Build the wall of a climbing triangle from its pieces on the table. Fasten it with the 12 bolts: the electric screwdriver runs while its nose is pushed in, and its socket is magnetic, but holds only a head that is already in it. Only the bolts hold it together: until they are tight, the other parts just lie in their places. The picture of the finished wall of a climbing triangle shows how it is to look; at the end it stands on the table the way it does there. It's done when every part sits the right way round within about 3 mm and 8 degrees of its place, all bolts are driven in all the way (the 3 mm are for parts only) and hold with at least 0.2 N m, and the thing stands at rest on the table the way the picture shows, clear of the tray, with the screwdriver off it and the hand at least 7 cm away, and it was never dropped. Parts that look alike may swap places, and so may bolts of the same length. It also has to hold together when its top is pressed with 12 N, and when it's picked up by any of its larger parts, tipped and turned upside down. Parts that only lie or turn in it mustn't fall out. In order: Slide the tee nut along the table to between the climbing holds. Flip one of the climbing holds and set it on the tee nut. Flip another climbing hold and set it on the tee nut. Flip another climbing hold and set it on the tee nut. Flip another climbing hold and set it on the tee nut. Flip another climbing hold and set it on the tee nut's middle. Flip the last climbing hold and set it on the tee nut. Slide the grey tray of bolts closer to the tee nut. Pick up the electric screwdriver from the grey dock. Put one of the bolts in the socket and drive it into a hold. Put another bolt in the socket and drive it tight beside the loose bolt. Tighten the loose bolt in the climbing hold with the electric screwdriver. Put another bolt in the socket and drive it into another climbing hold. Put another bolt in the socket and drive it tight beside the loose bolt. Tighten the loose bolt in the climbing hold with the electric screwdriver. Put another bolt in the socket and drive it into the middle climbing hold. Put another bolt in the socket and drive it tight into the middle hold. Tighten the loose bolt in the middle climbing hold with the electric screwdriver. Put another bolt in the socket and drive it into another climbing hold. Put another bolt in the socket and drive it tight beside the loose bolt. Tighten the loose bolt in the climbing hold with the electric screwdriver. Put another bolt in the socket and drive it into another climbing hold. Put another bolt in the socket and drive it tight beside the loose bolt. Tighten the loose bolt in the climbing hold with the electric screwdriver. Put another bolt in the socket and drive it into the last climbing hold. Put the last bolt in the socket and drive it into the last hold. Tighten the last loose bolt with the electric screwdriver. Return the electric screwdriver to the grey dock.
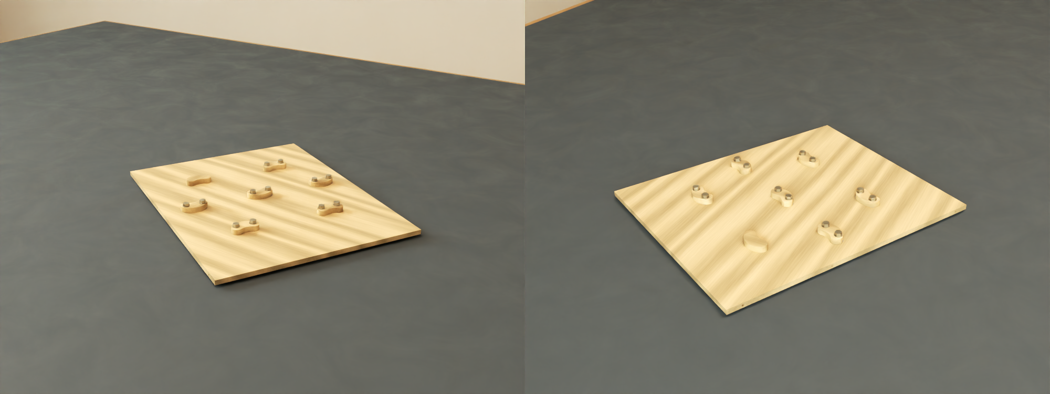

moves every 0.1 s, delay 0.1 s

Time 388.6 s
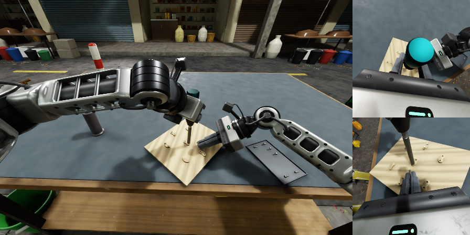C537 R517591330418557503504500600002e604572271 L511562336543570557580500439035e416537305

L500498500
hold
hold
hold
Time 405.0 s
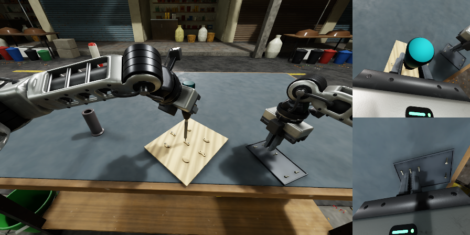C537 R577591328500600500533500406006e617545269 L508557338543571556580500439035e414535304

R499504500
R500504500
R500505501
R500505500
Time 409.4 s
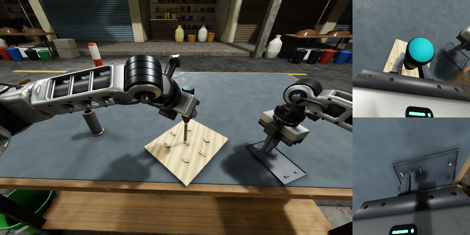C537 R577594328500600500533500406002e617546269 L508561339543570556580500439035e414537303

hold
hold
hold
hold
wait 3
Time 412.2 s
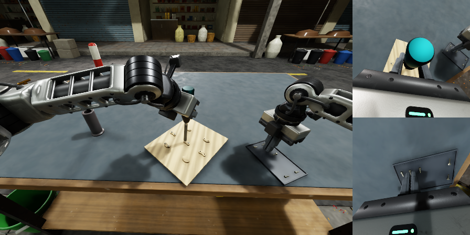C537 R577593328500600500534500406002e617546269 L508561339543570557580500439035e414537303

R488485501501482506500 L500505500
R482490501502473509500
R479495501503468511500 L500505500
R477497501505466512500
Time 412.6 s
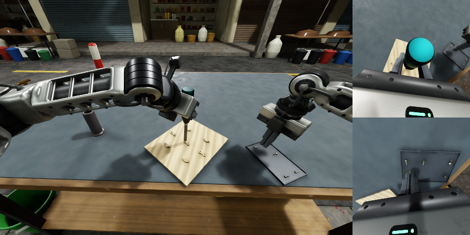C537 R571587328490599501561507421002e617545269 L508562339543570557579500439035e413538303

R476498501507467512500 L500505501
R476498501508467511500
R477498501510467511500
R477498502511467512500
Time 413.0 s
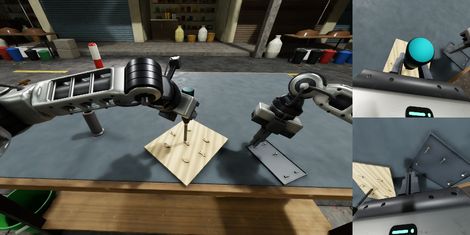C537 R561586329472596501588526461002e616547270 L508562339543570557579500439035e413538303

R477498502513468512500
R477498502514469511500
R477497502515469511500
R477497502517470511500 L500505501
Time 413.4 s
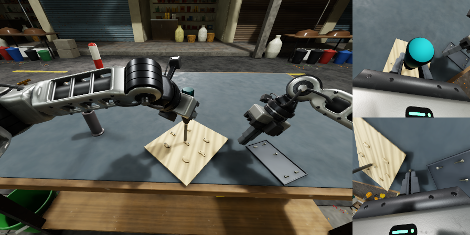C537 R551585329456590502589544511002e615550270 L508562339543570557580500439035e413538303

R477497501518471511500
R477496501519472511500
R478496501521472511500
R478496501522473511500 L500504500
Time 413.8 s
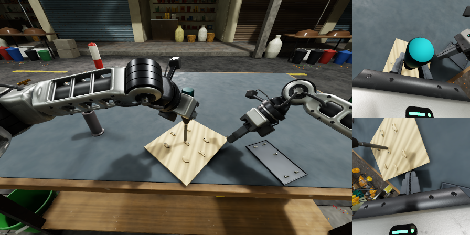C537 R541584330440580502566547558002e614554270 L508562339543570556579500439035e413538303

R477496501523474511500
R477497502524475511500 L500505500
R477499502525477510500
R476501502526478510500
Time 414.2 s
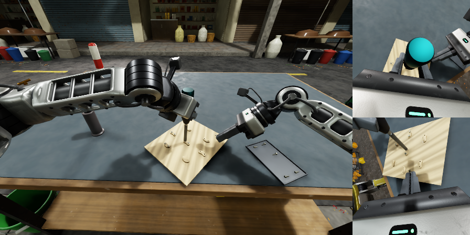C537 R531582330427568503531529591002e612559271 L508562339543570557579500439035e413538303

R475505501524481509500
R475511501517487507500
R479515501510492504500
R486516500
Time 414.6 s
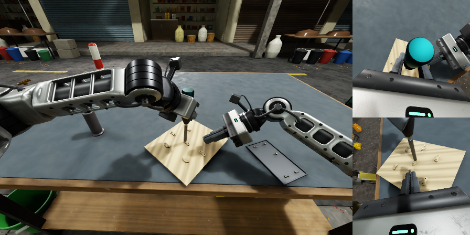C537 R520585330419558503505502600002e607567271 L508562339543570557579500439035e413538303

R493515500
R497512500
R499508500
R500505500 L500505500
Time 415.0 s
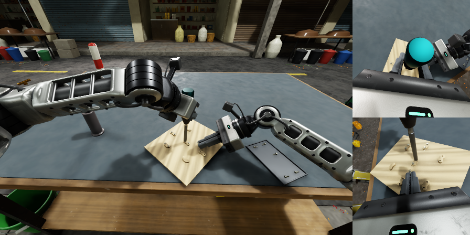C537 R517591330418558503504500600002e605570272 L508562339543570557579500439035e413538303

R500505501500500500500
hold
hold
hold
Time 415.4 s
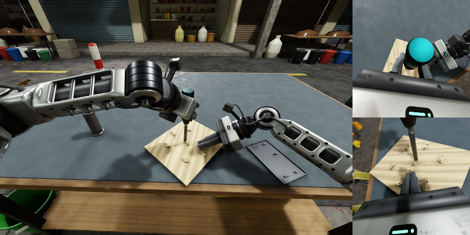C537 R517591331418557503503500600002e605570272 L508563339543570557580500439035e413538303

hold
L501505501
hold
hold
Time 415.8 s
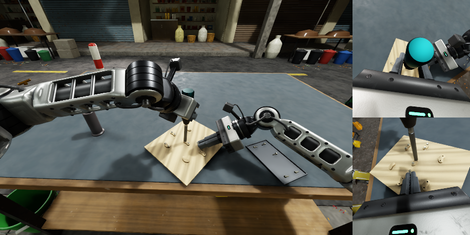C537 R517591331418557503503500600002e605570272 L508563339543570557580500439035e413538304

hold
L500504501
hold
L499505500
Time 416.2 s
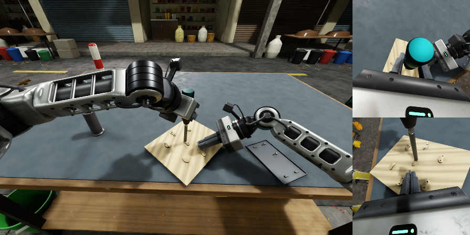C537 R517591330418557503503500600002e605570272 L508563339543570557580500439035e414538304

hold
hold
hold
hold
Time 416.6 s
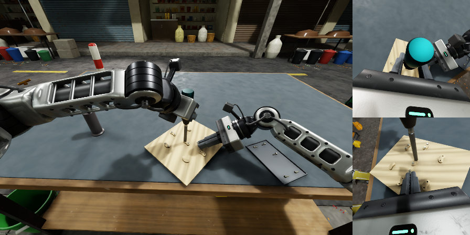C537 R517591330418557503503500600002e605570272 L508563339543570557580500439035e413538303

hold
hold
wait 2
L500501500
L500494500
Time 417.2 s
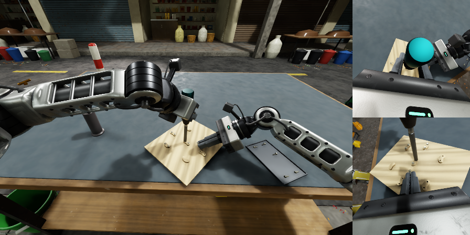C537 R517591330418557503503500600002e605570272 L508563339543570557580500439035e413538303

L502491498
L505489495
L507493494
L507499494
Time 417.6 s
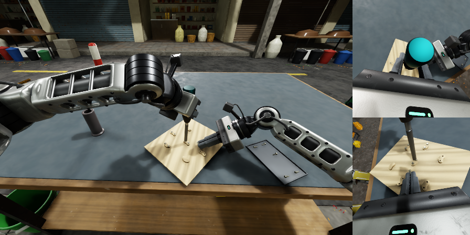C537 R517591330418557503503500600002e605570271 L509560338543571556579500439035e415536304

L505503496
L503504498
L501505500
L500505500
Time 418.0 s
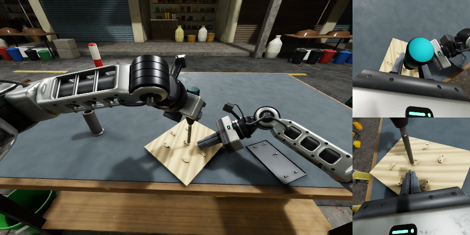C537 R517591330418557503503500600002e605570272 L511561336543571556580500439035e417537305

L499506501
L499508501
hold
L500506501
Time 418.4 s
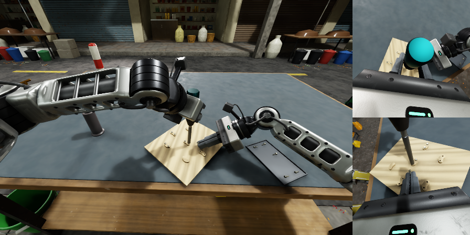C537 R517591331418557503503500600002e605570272 L511562336543570557579500439035e416537305

L500506501
hold
hold
hold
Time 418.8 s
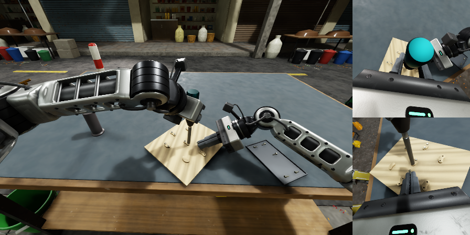C537 R517591331418557503503500600002e605570272 L511562336543570557580500439035e416538305

hold
hold
L500505500
hold
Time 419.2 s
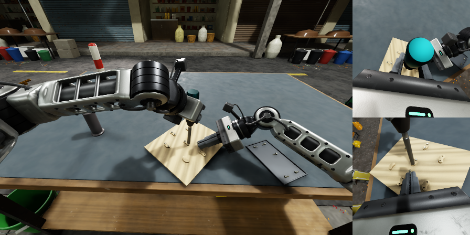C537 R517591331418557503503500600002e605570272 L511562336543570557580500439035e416538305

hold
hold
hold
hold
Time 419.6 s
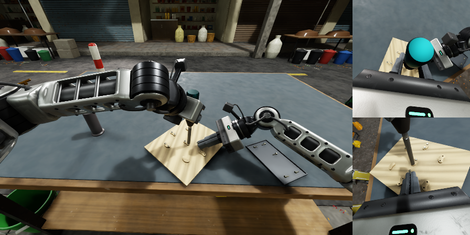C537 R517591331418557503503500600002e605570272 L511562336543570557580500439035e416538305

L500505500
hold
hold
hold
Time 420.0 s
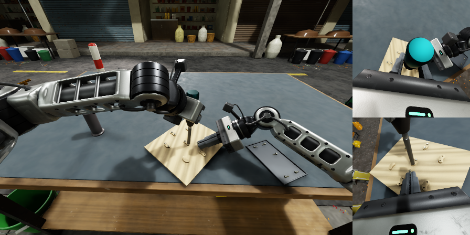C537 R517591331418557503503500600002e605570272 L511562336543570557580500439035e416538305

hold
hold
hold
L500505501
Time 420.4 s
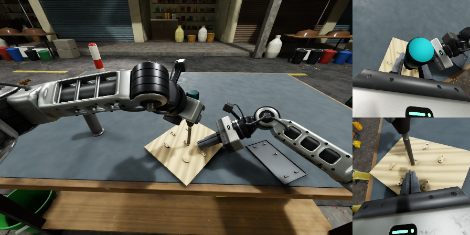C537 R517591331418557503503500600002e605570272 L511563336543570557580500439035e416538305

hold
hold
hold
L500505500
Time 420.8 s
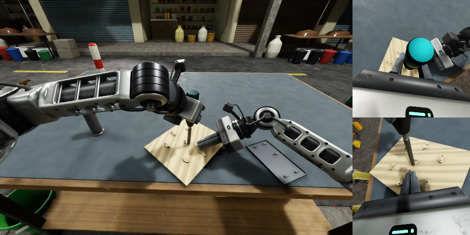C537 R517591331418557503503500600002e605570272 L511563336543570557580500439035e416538305

hold
hold
hold
hold
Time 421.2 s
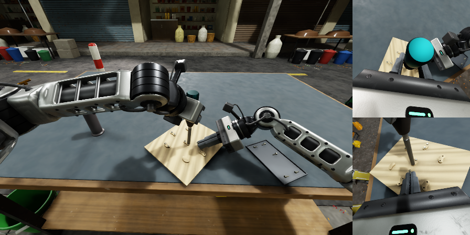C537 R517591331418557503503500600002e605570272 L511563336543570557580500440035e416538305

hold
hold
hold
hold
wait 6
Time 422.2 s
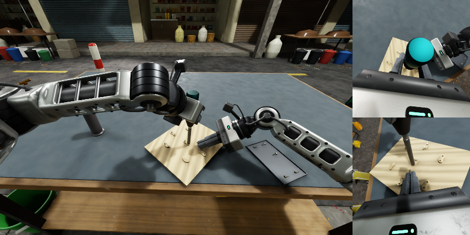C537 R517591331418557503503500600002e605570272 L511563336543570557580500439035e416538305

hold
hold
hold
hold
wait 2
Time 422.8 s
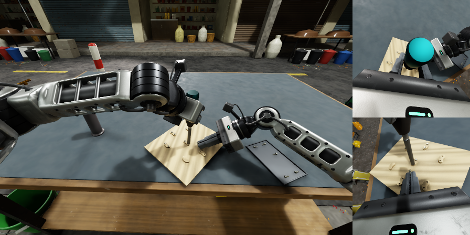C537 R517591331418557503503500600002e605570272 L511563336543570557580500439035e416538305

hold
hold
hold
hold
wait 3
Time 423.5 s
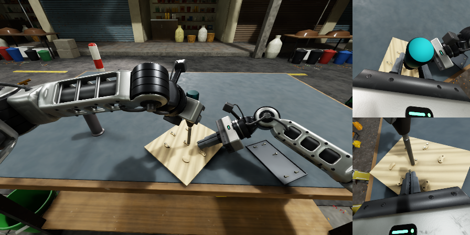C537 R517591331418557503503500600002e605570272 L511563336543570557580500439035e416538305

hold
hold
hold
hold
hold
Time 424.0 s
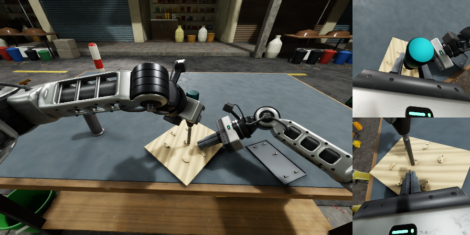C537 R517591331418557503503500600002e605570272 L511563336543570557580500439035e416538305

hold
hold
hold
hold
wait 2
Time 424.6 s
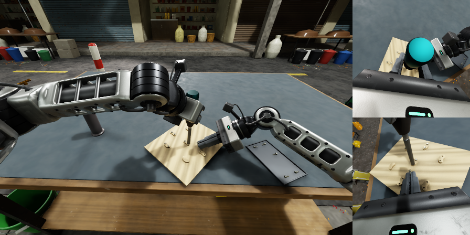C537 R517591331418557503503500600002e605570272 L511563336543570557580500439035e416538305

hold
hold
L500503500
L500501500
L500498500
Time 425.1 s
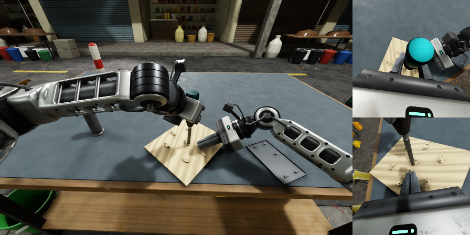C537 R517591331418557503503500600002e605570272 L511563336543570557580500439035e416538305

L500494500
R500503500 L500486500
R500500500 L500477500
R501495501500501500500 L505469501
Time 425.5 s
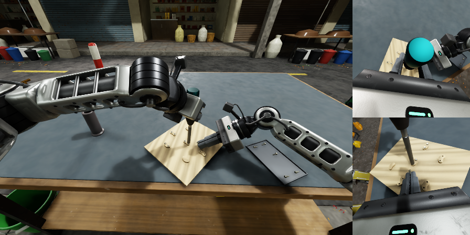C537 R517591330418557503503500600002e605570271 L511560336543570556579500439035e417536305

R502487501500500503500 L512461501
R506479503501500511500 L516457501
R509474505501500518500 L518457502
R511471505501500522500 L520456503
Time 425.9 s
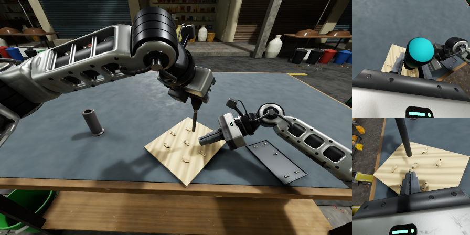C537 R518586331414551503504500600002e606570271 L515545336543571556579500439035e422527306

R512470505501500523500 L522459502
R512471504501500522500 L525474501
R511474504501500519500 L526490501
R509482504501500514500e498505497 L517501501
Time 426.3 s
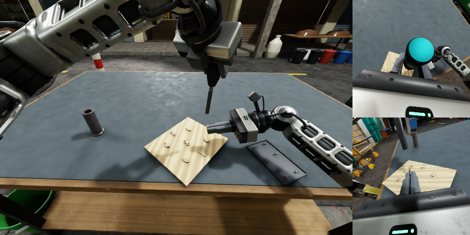C537 R523573333402521504504500600002e605575266 L525529337543571556579500439035e434517307

R505489502501500509500 L506504500
R502495501
L499501500
R500500500
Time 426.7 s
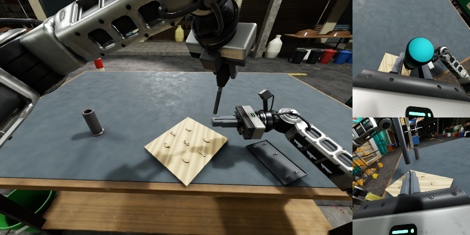C537 R526568334400507504504500600002e605576265 L529530337543571556579500439035e438516307

hold
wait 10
L500501500
L500503499
L500506499
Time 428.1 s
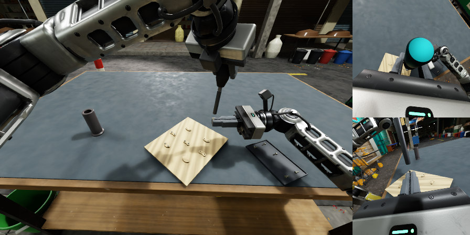C537 R526568334400507504504500600002e605576265 L529530337543571556579500439035e438517307

L500507499
L500507500
L500506500
L500505500
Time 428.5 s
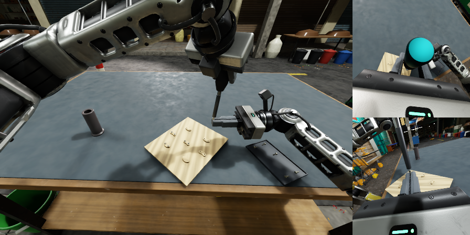C537 R526568334400507504504500600002e605576265 L529533337543571556580500439035e437518307

L500506499
L500507499
R500497500500500501500 L500508499
L500507500
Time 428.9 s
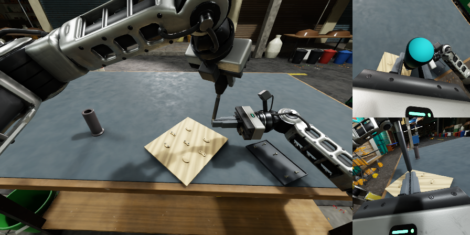C537 R526568334400507504504500600002e605576265 L529535337543570557579500439035e437519308

L500506500
L499505500
L499505500
L500505500
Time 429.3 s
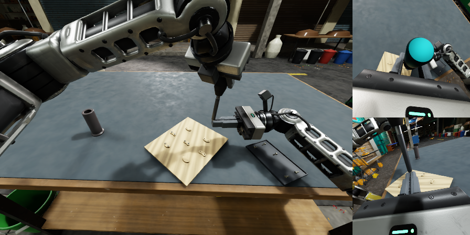C537 R526568334400507504504500600002e605576265 L529536337543570557580500439035e436520308

L501504499
L501503500
R500498500500500501508
L500500500
